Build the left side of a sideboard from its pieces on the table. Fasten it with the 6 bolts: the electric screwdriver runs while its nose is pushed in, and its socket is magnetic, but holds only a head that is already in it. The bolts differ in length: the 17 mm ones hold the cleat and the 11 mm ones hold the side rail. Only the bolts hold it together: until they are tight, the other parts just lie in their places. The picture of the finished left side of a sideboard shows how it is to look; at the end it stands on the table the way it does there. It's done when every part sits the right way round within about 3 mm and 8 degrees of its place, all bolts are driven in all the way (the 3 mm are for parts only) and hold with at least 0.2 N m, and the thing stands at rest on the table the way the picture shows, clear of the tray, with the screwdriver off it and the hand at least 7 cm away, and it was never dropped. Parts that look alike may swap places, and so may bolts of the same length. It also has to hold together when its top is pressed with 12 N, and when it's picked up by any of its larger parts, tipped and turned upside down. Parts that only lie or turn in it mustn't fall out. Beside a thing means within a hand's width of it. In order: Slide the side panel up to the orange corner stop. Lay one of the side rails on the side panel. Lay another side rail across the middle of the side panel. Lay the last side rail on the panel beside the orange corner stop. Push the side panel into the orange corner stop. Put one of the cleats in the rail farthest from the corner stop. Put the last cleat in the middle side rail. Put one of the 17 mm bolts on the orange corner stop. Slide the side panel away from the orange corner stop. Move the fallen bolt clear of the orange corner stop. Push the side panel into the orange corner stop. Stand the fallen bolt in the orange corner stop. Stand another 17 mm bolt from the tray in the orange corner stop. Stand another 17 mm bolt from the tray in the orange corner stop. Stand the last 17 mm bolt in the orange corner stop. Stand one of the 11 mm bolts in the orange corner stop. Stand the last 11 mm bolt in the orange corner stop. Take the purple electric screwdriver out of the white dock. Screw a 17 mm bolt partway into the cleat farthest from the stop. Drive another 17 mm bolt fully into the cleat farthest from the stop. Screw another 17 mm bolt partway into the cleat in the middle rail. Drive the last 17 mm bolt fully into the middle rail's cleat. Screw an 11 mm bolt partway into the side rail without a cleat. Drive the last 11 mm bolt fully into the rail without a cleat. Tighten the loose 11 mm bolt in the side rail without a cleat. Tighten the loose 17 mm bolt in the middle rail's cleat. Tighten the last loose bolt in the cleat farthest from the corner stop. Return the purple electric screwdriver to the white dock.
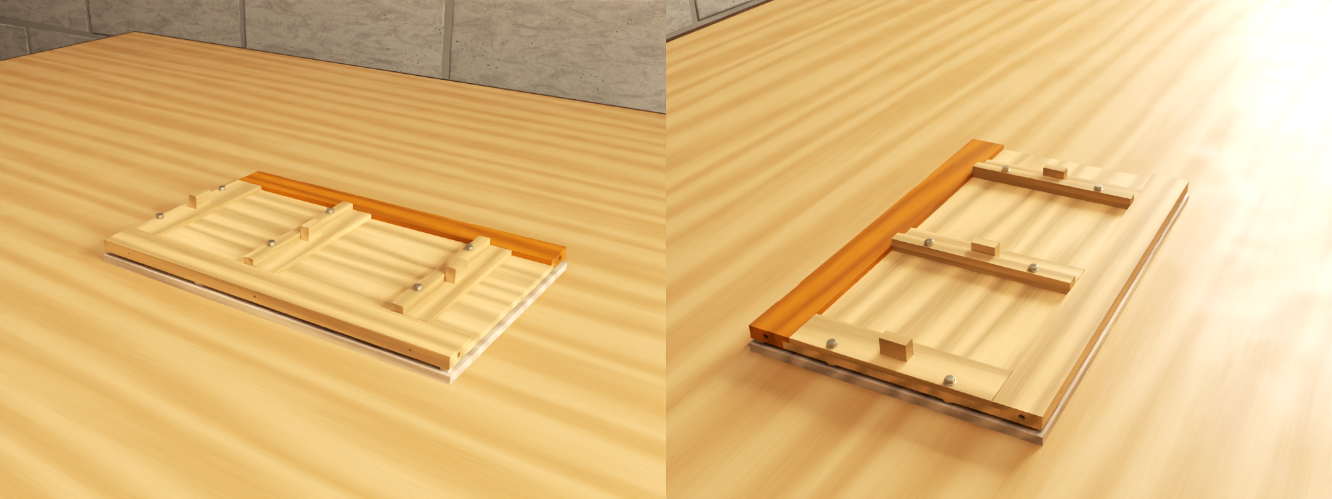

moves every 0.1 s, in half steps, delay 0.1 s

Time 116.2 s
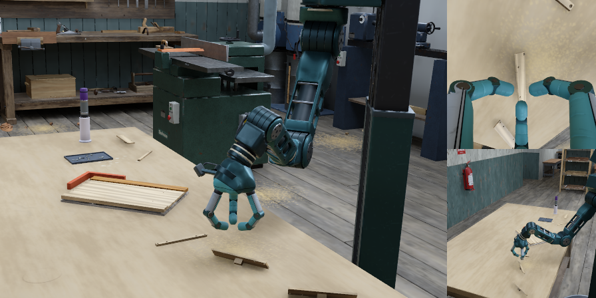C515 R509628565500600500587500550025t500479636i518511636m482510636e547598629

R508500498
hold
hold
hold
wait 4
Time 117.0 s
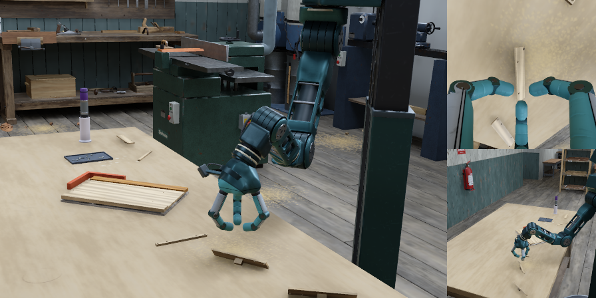C515 R511628565500600500586500551025t500479636i518511636m482510636e549599629

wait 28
R500500500500502500500t500497500i503502500m497502500
R502506500500508498500t500496500i504502500m496502500
R504510498500516498500t500497500i502501500m498501500
R506508496502526498500t500493500i506503500m494503500
R508504496502534498500t500497500i502501500m498501500
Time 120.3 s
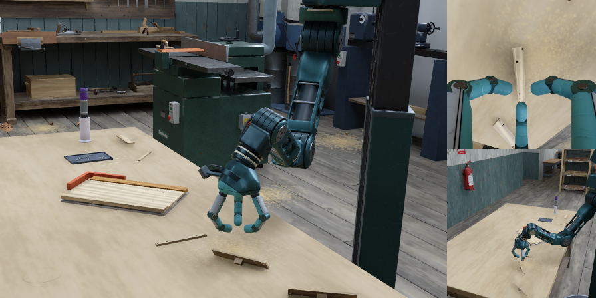C515 R511629565501600500589499546032t500476636i521512636m479512636e549598629

R506506496500536498500t500493501i507504501m493504501
R504514498500536500500t500499500i502501500m498501500
R502522498500538502500t500495503i506503504m494504504
R502528496500534504500t500493508i508504510m492505510
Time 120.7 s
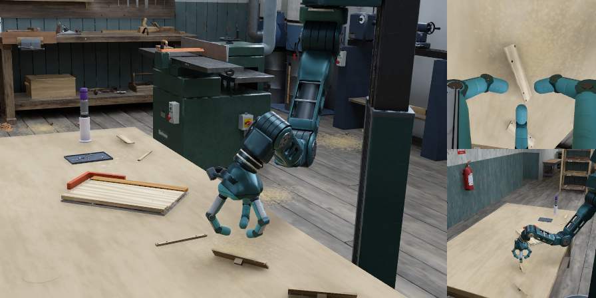C515 R512631564502600500597498523044t500469637i526515637m474515637e549596626

R502530498500526504500t500485515i513508515m491505513
R502530498500516502500t500486513i512507512m492505510
R500532500m492505506
R500530502t500496502m494503503
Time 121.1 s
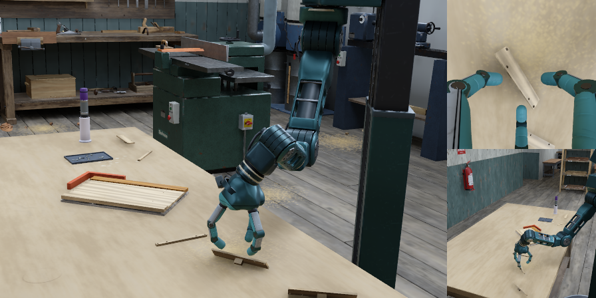C515 R513637563500600500600500503070t500456651i539522651m464521649e551596625

R500526504
R502518508
R507506512
R509496514
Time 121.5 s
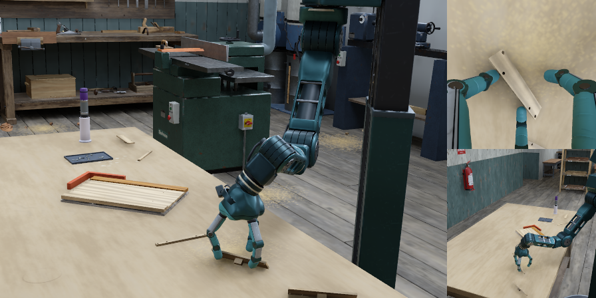C515 R513643564500600500600500503079t500452653i542524653m459524652e551597626

R509490514
R509488516
R509490518
R509492518
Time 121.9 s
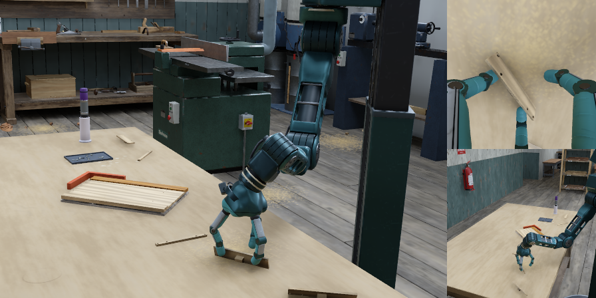C515 R515641567500600500600500503079t500452653i542524653m459524652e552599628

R509496518
R509496518
R509490516
R507480512t500504500i497498500m503498500
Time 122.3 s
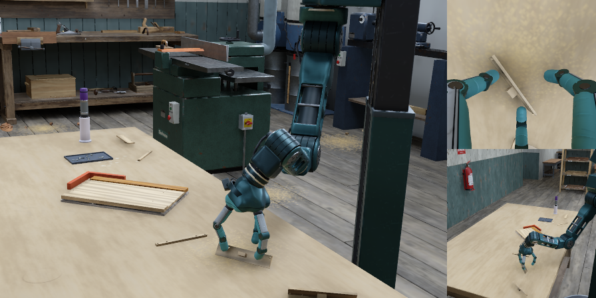C515 R516640571500600500600500503079t500452653i542524653m459524652e553602631

R498468508t500505498i492495493m504498498
R490460504t500508494i490494489m507496494
R482466501t500510489i490494486m510494487
R478476499t500512486i490495489m511494486
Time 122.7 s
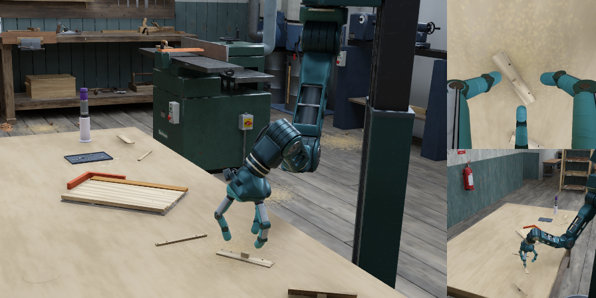C515 R516634573500600500600500503066t500458650i534520647m463521650e553601631

R486488499t500511490i491495494m509495490
Ri491495498m509495496
R500500500t500504499i495497500m506497499
Rt500503500i496497500m505497500
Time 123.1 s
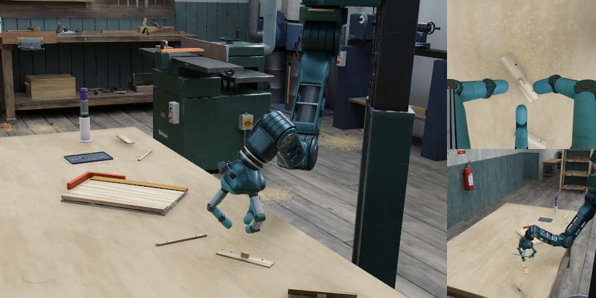C515 R513631572500600500600500503039t500471637i523513637m475514637e551600630

Rt500504500m504498500
Rt500505499
Ri498499499m502499499
Rt500505497i494497496m505497496
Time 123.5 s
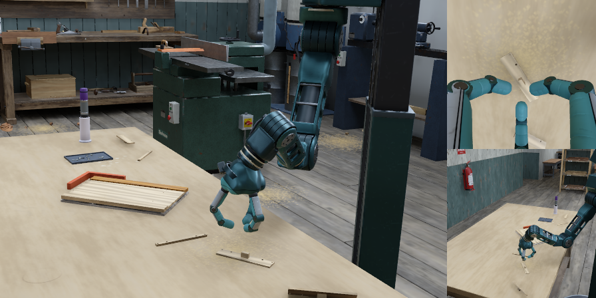C515 R513631572500600500600500503029t500476637i519511637m481511637e551600630

Rt500507496i490494494m509495494
Ri492495495
Rt500498502i504503503m497502503
hold
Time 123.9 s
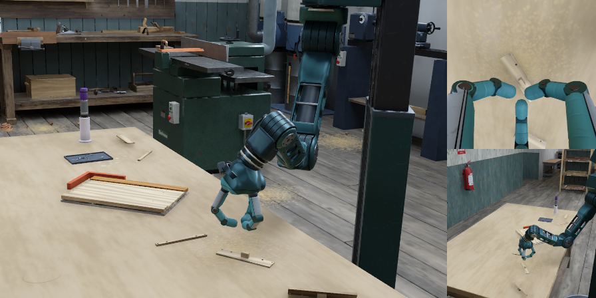C515 R513631572500600500600500503012t500483633i511506632m488507632e551600630

hold
hold
hold
hold
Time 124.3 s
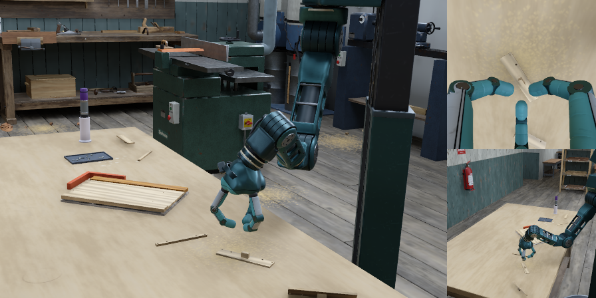C515 R513631572500600500600500503025t500478636i518510636m482510636e551600630

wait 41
R500502500
Re502488506
Re504476510
Re505470512
Re505472512
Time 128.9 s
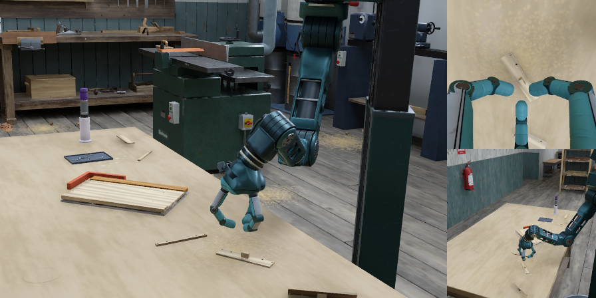C515 R513631572500600500600500503025t500478636i518511636m482510636e552597630

Re504470510
R500500500e504468510
Re504470510
Re504474508
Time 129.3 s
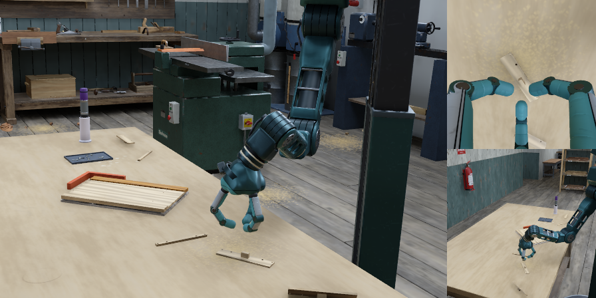C515 R513631572500600500600500503025t500478636i518511636m482510636e552591633

R500498500
Re502488502
hold
hold
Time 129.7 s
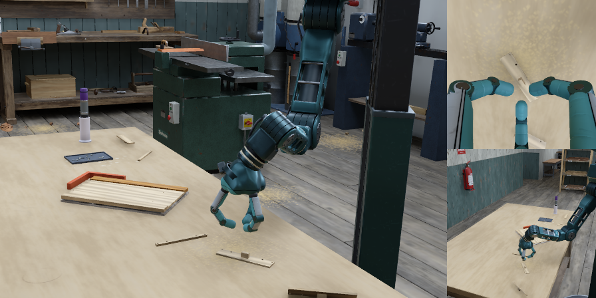C515 R513631572500600500600500503025t500478636i518511636m482510636e553587634

hold
hold
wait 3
R502500500500504500500
R502502498500508500500
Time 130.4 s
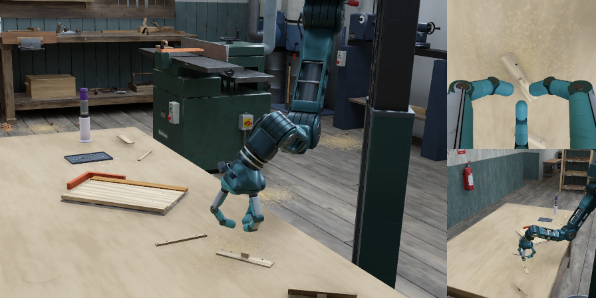C515 R513631572500600500600500502025t500478636i518511636m482510636e553587634

R504502496500516498500
R504502494500522498500
R504502492500528498500
R506504494500532498500
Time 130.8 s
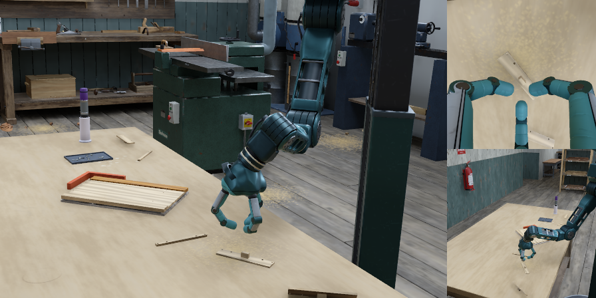C515 R514631571501600500599499490025t500478636i518511636m482510636e552585632

R504502494500536500500
R502504494500536500500
R502502494500532502500
R502504496502528502500
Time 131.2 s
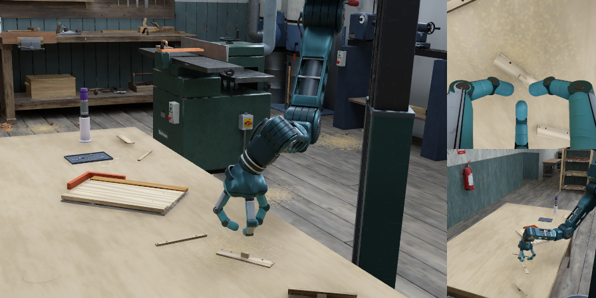C515 R515632570502600499594498465025t500478636i518511636m482510636e552582627

R500502498502520502500
R500500498500512502500
hold
R500500500500502500500
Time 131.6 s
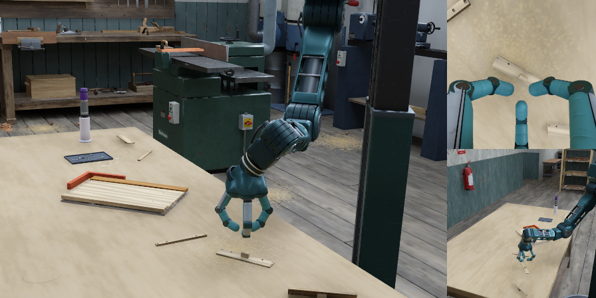C515 R515632569500600499588500453025t500478636i518511636m482510636e551579624

hold
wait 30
Rt500501500
R500510500
R500526500
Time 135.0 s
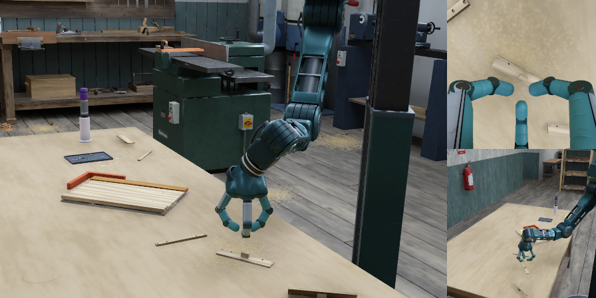C515 R515633569500600500588500453025t500479636i518511636m482510636e551579624

R500544500i499500500
R500558502
R502556502
R502542502500500500500
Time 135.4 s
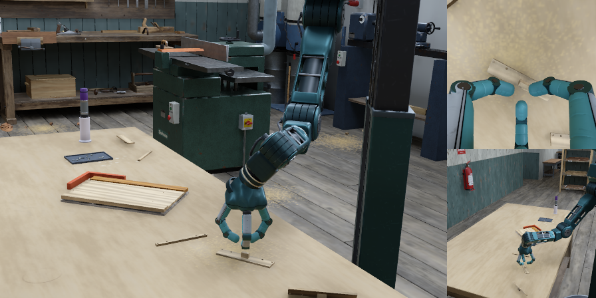C515 R515641569500600500588500453025t500479636i518510636m482510636e551579624

R500524500t500501499i499499499m501499499
R500512500t500503499i497498498m503498498
R500504498
Rm503498499
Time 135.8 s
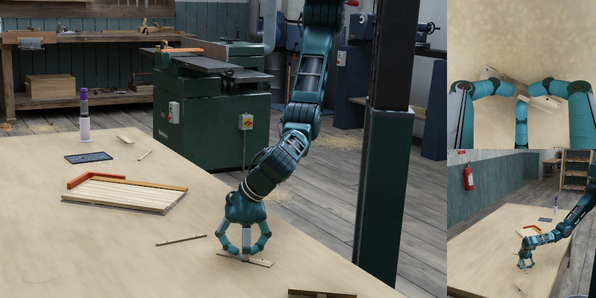C515 R515647569500600500588500453022t500480636i517510635m483510636e551578623

R500500500i498499500
Rt500501500
Rm501499500
Rt500502500i499499500
Ri498499500m502499500
hold
Rt500501500m502499500
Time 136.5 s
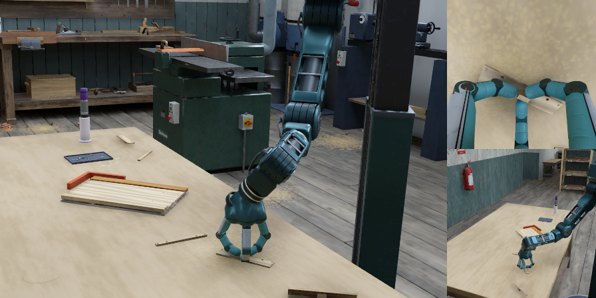C515 R515648569500600500588500453014t500484635i513507635m487507635e551578623

Rt500502500i499499500
hold
Ri498499500m501499500
Rt500501500m502499500
Rt500501500
Ri498499499
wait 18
R500500500
R500498500
R500492500
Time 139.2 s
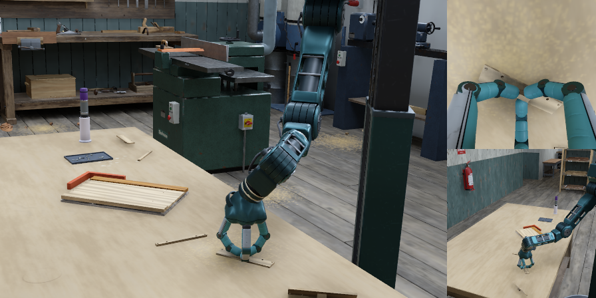C515 R515647569500600500588500453010t500487635i512507635m488507635e551578623

R500480500
R498468500498502500500
R492456498494508500500
R484448499490516498500
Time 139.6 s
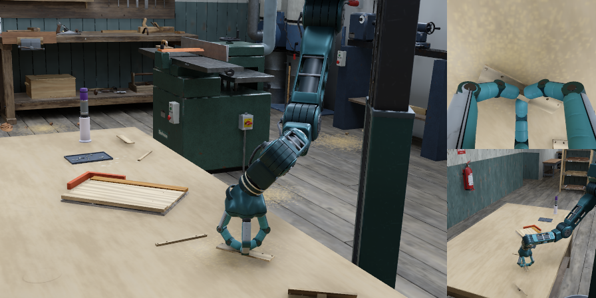C515 R515643569500600499588499452010t500487635i512507635m488507635e551579624

R474446495484524499500
R466452496480532499500
R460464494476538499500
R454476496472544499500
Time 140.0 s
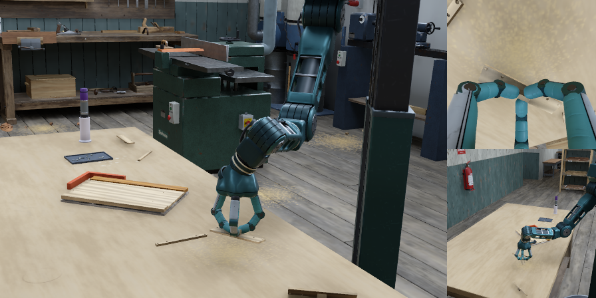C515 R509632568499599486577492436010t500487635i512507635m488507635e548580626

R446484499470548499500
R440486503470552499500
R434486507468556500500
R431488513466560500500
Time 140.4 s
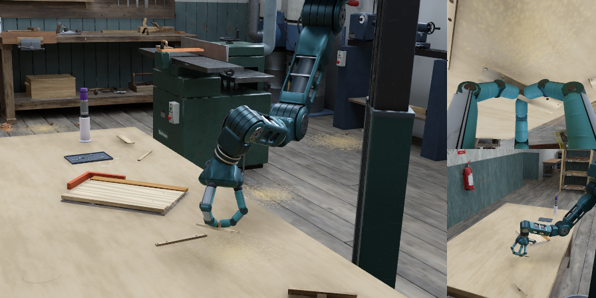C515 R497628567491594467550475417010t500487635i512507635m488507635e543580629

R425488520466564500500
R423486526468566498500
R421484532468568498500
R424486540470570497500
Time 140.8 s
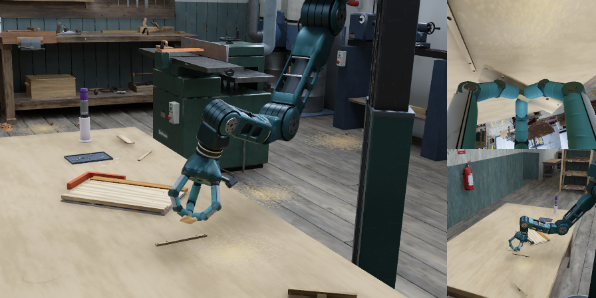C515 R481625571473584453508454412010t500487635i512507635m488507635e537581634

R424488548470570497500
R429490556472570497500
R431490563472570495500
R435492567472570493500
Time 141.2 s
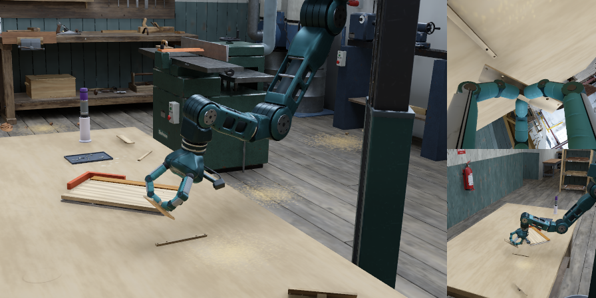C515 R464622582451575456466437431010t500487635i511507635m488507635e533583640

R440494573474570493500
R446496579476572493500
R452498582476572491500
R458502584475572489500
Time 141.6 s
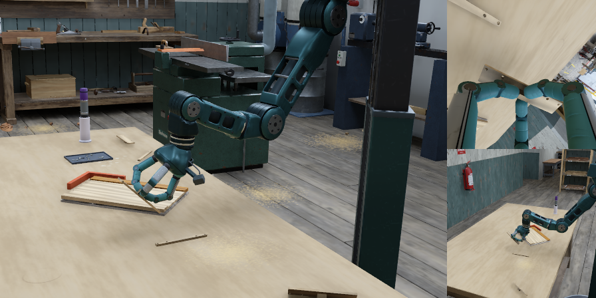C515 R451621598435571472436430470010t500487635i511507635m488507635e529584647

R466504586475570489500
R472506587475570487500
R480506587477570487500
R488508587477572485500
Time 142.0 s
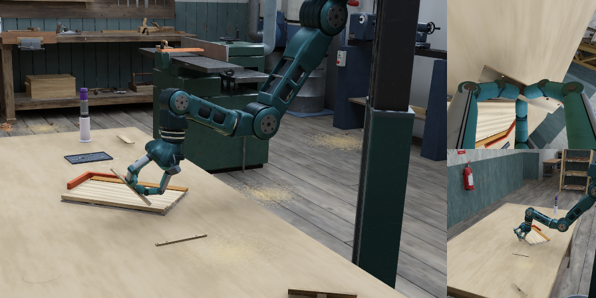C515 R444622617433574493426435519010t500487635i511507635m488507635e526585654

R496510584477570483500
R502512580475568481500
R508512576475568481500
R512512574477568479500
